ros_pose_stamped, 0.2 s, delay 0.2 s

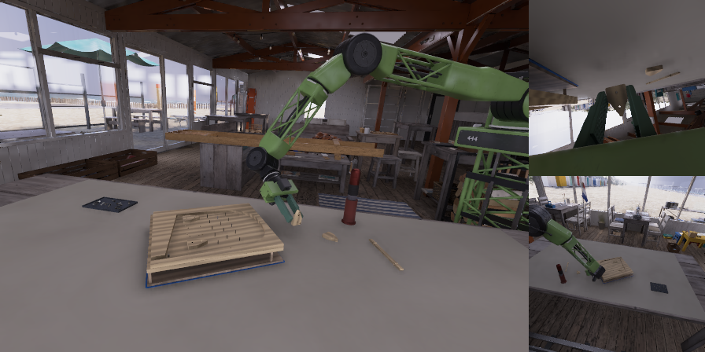R 963 -96 48, -10 82 -57, -98 -16 -6, 31. Base. Camera 1377 505 379, -43 -86 -26, -90 43 5
pose: {position: {x: 0.9629, y: -0.0959, z: 0.0484}, orientation: {x: -0.684, y: 0.561, z: 0.338, w: 0.321}}
gripper: {position: 0.0308}
base: {forward: 0.0000, left: 0.0000, turn_left: 0.000}

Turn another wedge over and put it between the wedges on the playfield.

pose: {position: {x: 1.0075, y: -0.1063, z: 0.0759}, orientation: {x: -0.775, y: 0.505, z: 0.253, w: 0.283}}
gripper: {position: 0.0008}
